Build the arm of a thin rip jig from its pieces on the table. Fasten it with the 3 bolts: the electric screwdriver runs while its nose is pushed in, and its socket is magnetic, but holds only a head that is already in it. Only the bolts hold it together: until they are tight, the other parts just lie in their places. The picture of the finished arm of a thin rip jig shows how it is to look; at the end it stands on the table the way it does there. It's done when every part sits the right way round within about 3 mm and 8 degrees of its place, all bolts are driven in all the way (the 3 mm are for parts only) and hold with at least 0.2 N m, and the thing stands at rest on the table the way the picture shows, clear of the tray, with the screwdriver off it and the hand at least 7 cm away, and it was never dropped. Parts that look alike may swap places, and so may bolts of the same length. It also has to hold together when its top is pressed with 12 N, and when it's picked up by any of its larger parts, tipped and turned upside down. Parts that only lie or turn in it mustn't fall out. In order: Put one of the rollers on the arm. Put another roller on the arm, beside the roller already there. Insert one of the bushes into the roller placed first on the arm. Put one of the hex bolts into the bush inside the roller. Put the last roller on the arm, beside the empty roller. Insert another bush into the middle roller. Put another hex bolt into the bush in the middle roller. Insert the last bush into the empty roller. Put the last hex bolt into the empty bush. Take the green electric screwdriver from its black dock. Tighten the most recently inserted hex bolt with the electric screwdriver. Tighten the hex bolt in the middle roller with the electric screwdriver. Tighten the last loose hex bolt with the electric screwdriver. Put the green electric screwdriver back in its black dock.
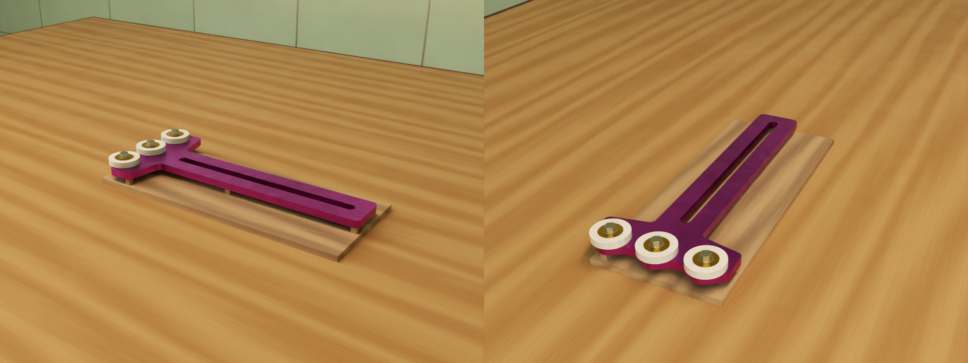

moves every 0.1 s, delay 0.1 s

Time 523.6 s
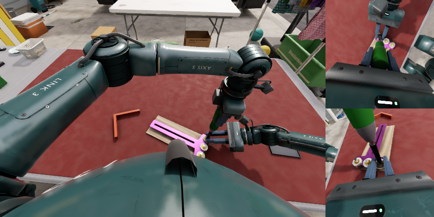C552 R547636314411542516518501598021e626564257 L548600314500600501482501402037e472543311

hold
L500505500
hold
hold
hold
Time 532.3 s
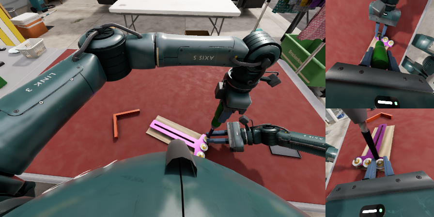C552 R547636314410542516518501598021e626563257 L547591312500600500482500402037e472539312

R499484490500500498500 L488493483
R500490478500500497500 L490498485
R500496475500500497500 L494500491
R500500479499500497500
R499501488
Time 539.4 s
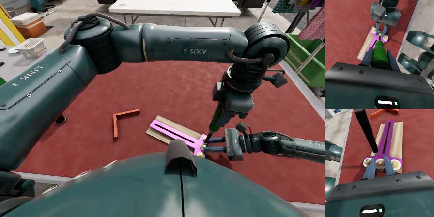C552 R542636305413547516518501598025e628561253 L542587305500600500482500402037e467536313

R501504499
R501505499
hold
R501505499
hold
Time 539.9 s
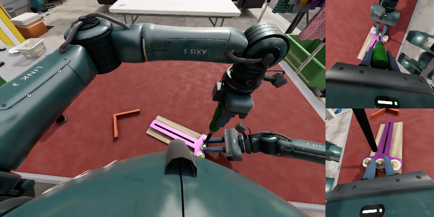C552 R542636305413546516518500598025e628562253 L542587305500600500482500402037e467536313

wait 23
L501502500
L502510500
L502516500
L502516500
L501513500
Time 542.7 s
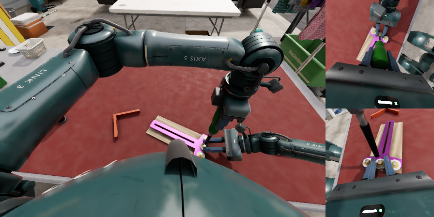C552 R542636305413546516518500598025e628562253 L543592305500600500482500402037e467538313

L500508500
L500504500
hold
hold
hold
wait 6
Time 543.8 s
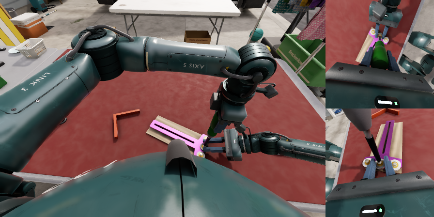C552 R542636305413546516518500598025e628562253 L543595305500600500482500402037e468541313

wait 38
L501500500
L502502500
L501503500
L500503500
L499503500
L500504500
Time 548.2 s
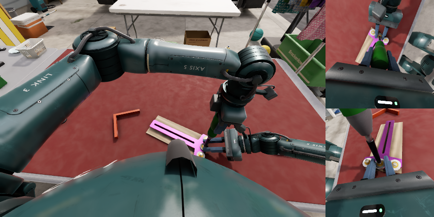C552 R542636305413546516518500598025e628562253 L543597304500600500482500402037e468541313

L500505500
L501506500
L501506500
hold
L501504500
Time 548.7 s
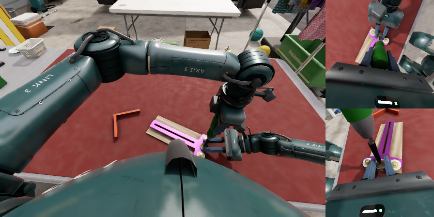C552 R542636305413546516518500598025e628562254 L543598304500600501482501402037e468542313

L501503501
L500503501
hold
L499503500
L500503499
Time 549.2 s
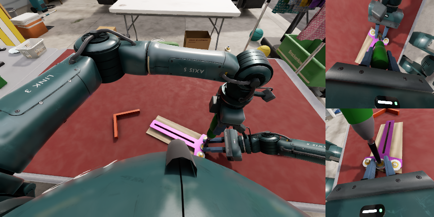C552 R542636305413546516518500598025e628562254 L543598305500600500482500402037e468542313

hold
hold
hold
L501502501
hold
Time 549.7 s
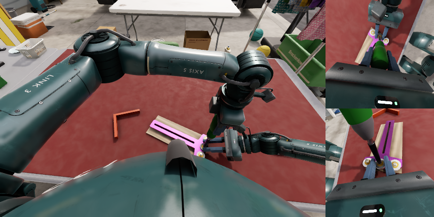C552 R542636305413546516518500598025e628562254 L543599304500600501482501402037e468542313

hold
L500503500
hold
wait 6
L500504500
L500505500
